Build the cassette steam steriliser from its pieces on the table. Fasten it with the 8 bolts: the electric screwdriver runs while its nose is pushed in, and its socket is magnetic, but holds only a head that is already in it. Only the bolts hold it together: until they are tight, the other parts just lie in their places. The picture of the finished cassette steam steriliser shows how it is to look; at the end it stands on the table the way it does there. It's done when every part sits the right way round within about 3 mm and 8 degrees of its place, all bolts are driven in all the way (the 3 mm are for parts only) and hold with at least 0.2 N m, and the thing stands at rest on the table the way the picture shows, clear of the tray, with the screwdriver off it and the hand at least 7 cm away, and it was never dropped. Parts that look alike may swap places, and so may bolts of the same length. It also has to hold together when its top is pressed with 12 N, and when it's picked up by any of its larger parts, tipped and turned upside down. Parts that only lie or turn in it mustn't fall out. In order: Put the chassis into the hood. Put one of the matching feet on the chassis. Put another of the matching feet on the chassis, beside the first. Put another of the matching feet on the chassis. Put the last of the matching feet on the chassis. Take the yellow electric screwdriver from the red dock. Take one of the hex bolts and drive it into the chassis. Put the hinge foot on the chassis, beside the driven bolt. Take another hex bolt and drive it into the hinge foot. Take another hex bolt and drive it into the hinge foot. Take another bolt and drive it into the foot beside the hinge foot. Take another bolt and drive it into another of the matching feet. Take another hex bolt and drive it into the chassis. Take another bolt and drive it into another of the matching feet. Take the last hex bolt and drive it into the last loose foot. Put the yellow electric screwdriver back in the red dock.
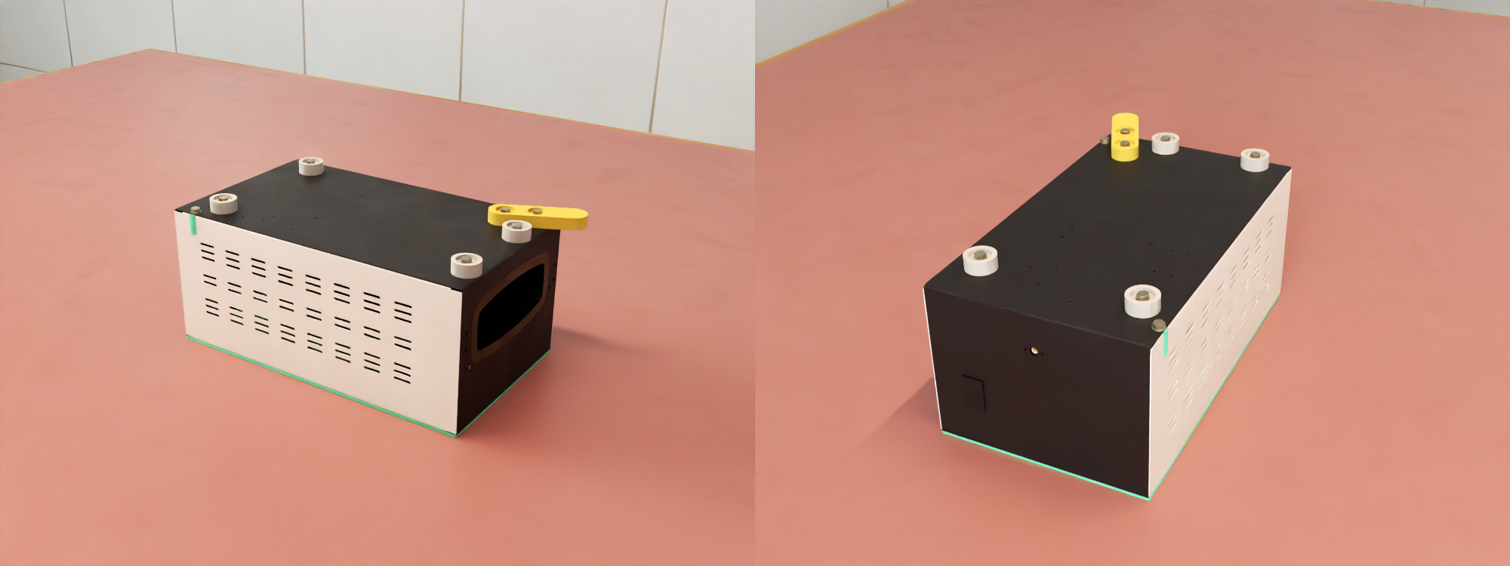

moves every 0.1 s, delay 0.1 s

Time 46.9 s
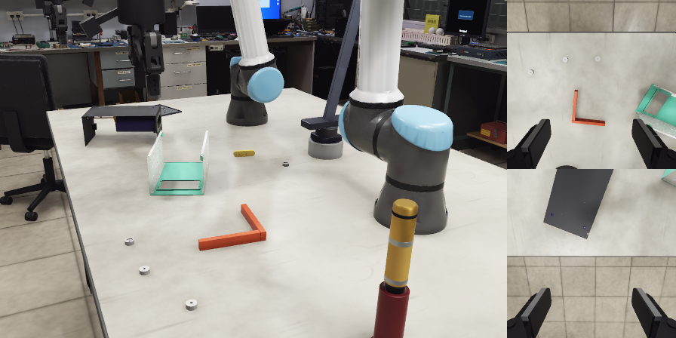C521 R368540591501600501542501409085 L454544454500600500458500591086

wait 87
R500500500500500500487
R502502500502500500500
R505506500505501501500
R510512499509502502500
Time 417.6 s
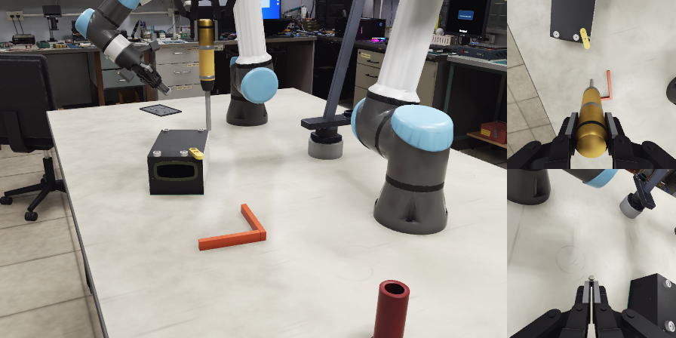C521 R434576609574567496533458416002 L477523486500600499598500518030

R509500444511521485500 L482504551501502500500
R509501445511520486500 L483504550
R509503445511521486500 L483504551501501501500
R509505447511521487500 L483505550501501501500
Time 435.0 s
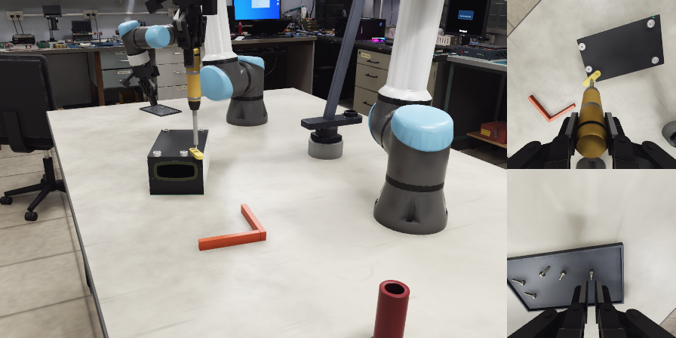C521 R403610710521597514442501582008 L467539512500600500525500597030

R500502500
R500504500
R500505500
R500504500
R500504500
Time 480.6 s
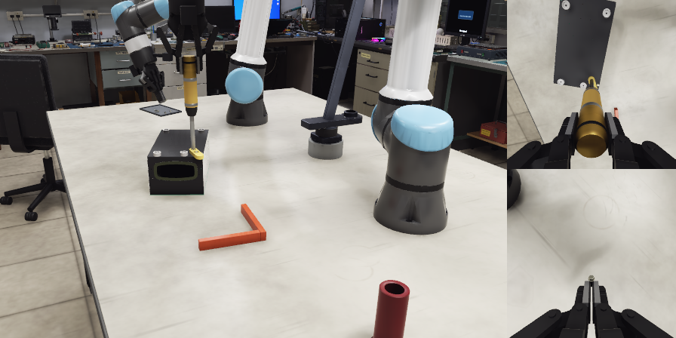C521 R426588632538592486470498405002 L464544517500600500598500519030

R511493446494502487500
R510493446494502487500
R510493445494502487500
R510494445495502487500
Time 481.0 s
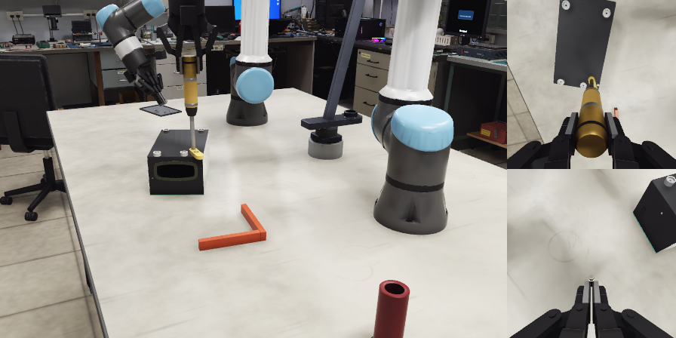C521 R430584609552583479467497406002 L464544517500600500598500519030

R509495445494503487500
R509495445494503487500
R510495445494503487500
R510496445495502487500
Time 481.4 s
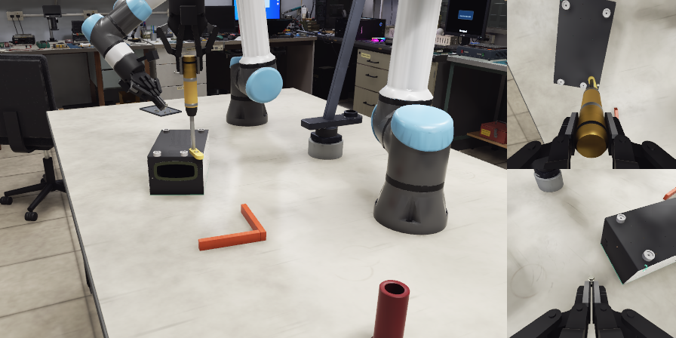C521 R435581582567569472464498407002 L464544517500600500598500519030

R509497445495502487500
R509498446494503487500
R509498447494503488500
R510499447495503488500
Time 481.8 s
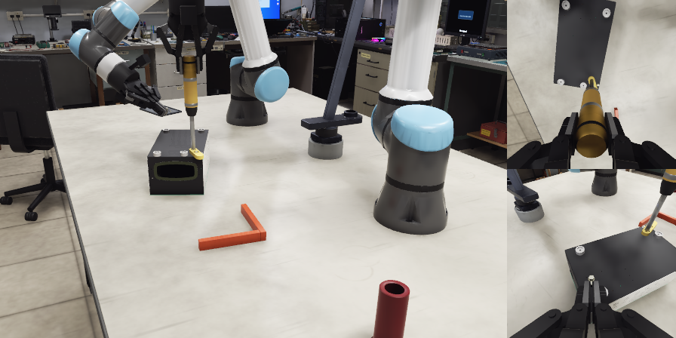C521 R439579559577554466461499408002 L464544517500600500598500519030

R511501449496502488500
R512505456496502490500
R514508464496502492500
R515511473497502495500
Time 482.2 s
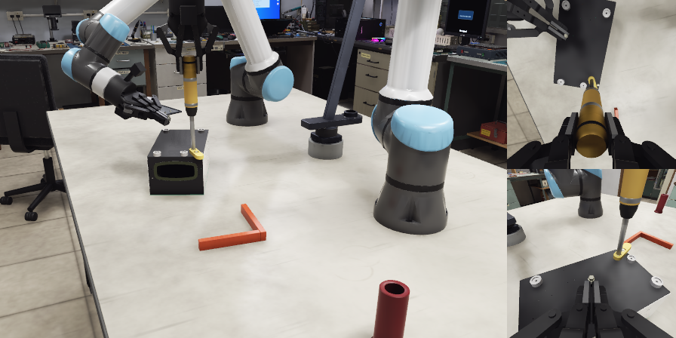C521 R445580539584540463459500409002 L464544517500600500598500519030

R514514482
R512514489499501499500
R510512494
R507509496
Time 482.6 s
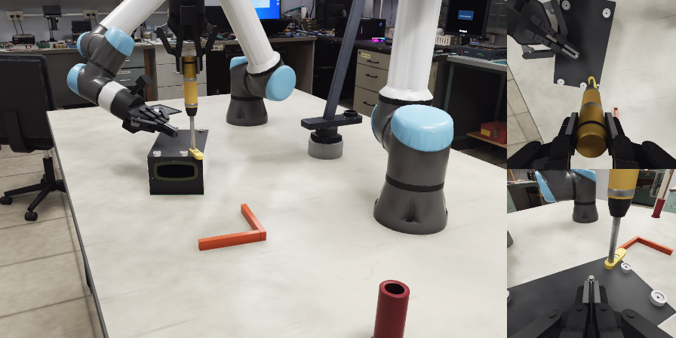C521 R450585532585536461458500409002 L464544517500600500598500519030

R504506498
R501503499
hold
hold
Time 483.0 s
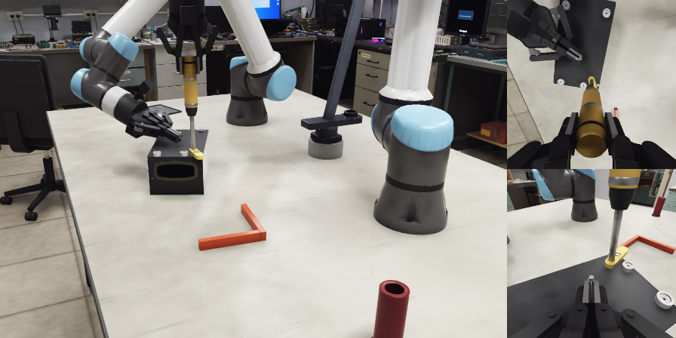C521 R452588531585536461458500409002 L464544517500600500598500519030

hold
hold
hold
hold
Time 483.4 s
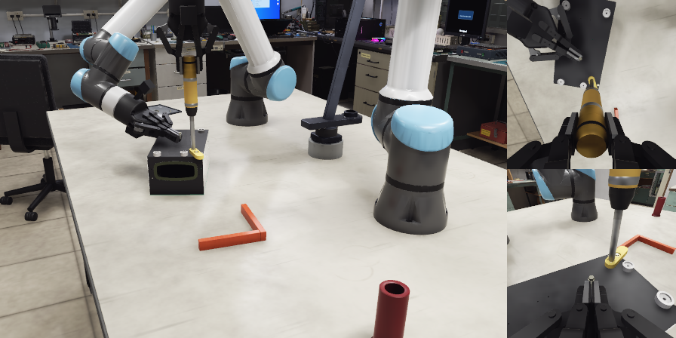C521 R452588531585536461458500409002 L464544517500600500598500519030

L500503500
L500504500
hold
L500504500
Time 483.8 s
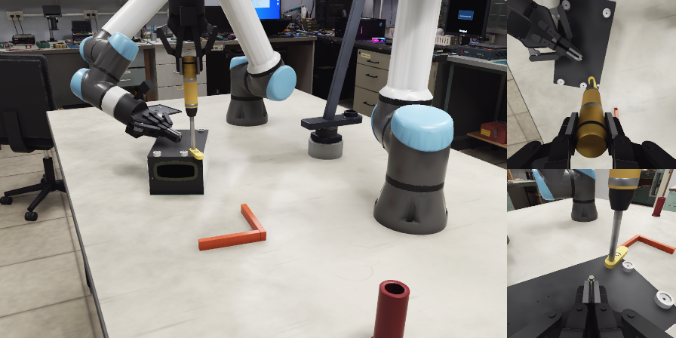C521 R452588531585536461458500409002 L464544517500600500598500519030

hold
L501504500
hold
hold
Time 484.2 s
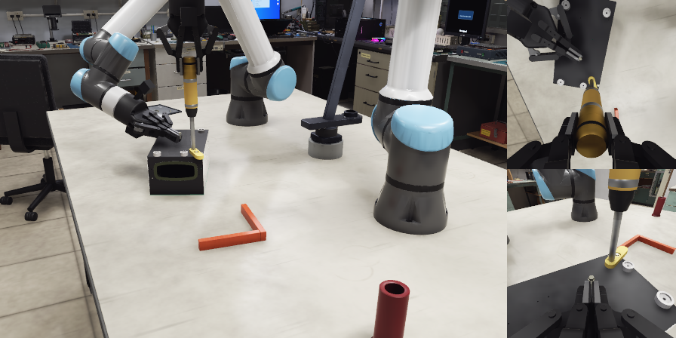C521 R452588531585536461458500409002 L464544517500600500598500519030

hold
hold
L500504500
hold
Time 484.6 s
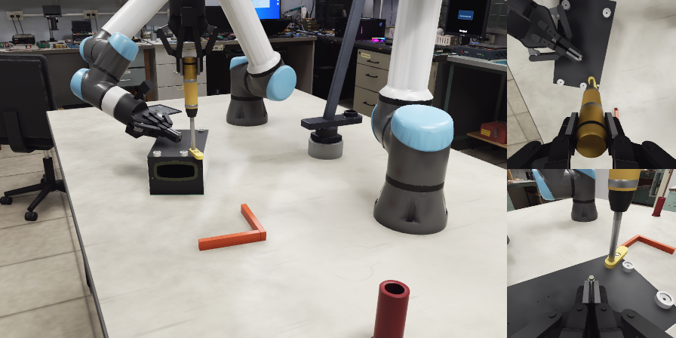C521 R452588531585536461458500409002 L464544517500600500598500519030

hold
hold
hold
hold
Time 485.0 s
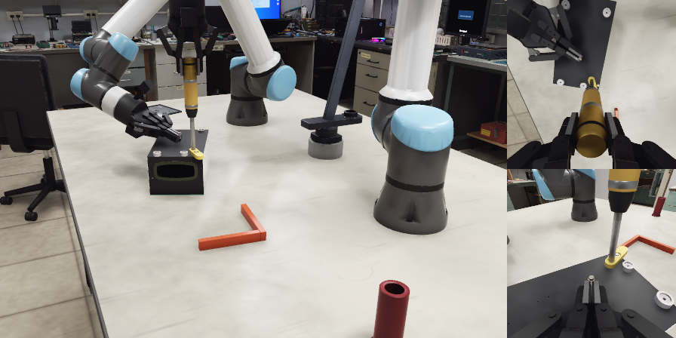C521 R452588531585536461458500409002 L464545517500600500598500519030

hold
hold
hold
hold
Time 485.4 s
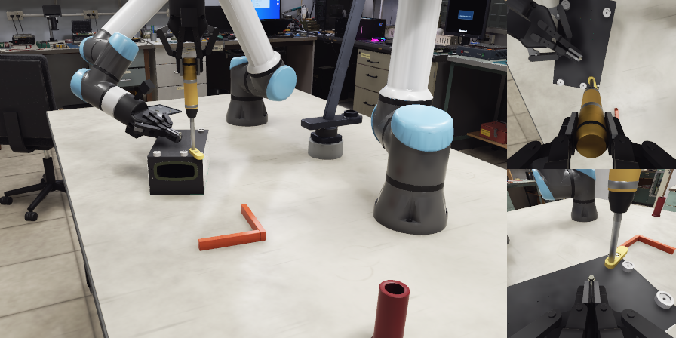C521 R452588531585536461458500409002 L464545517500600500598500519030

hold
hold
hold
hold
